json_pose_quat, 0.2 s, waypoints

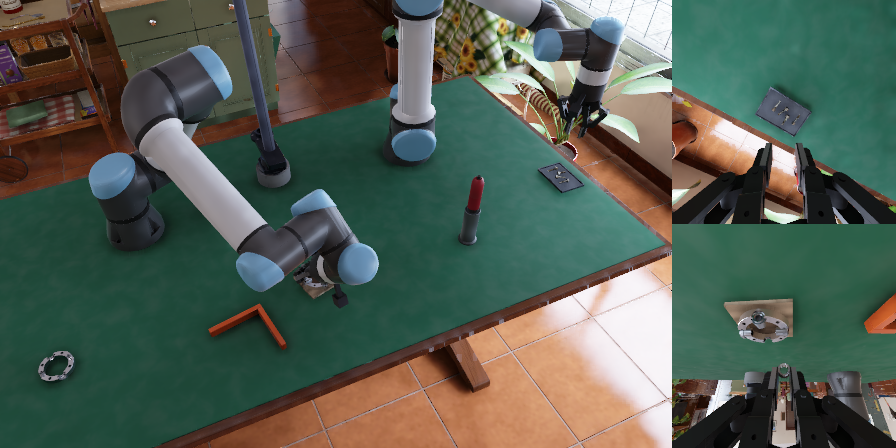R 462 -50 859, -70 -13 -70, 18 -98 0, 12. L 363 766 938, 0 0 -100, -86 -50 0, 26. Camera 1264 -281 1825, -66 25 -71, 38 92 -4
{"right": {"position": [0.462, -0.050, 0.859], "rotation": [0.036, 0.919, 0.085, -0.384], "gripper": 0.012}, "left": {"position": [0.363, 0.766, 0.938], "rotation": [0.002, -0.867, 0.498, 0.001], "gripper": 0.026}}

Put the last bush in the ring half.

{"right": {"position": [0.451, -0.024, 0.839], "rotation": [0.049, 0.897, 0.108, -0.425], "gripper": 0.007}, "left": {"position": [0.362, 0.766, 0.938], "rotation": [-0.001, -0.865, 0.502, 0.000]}}
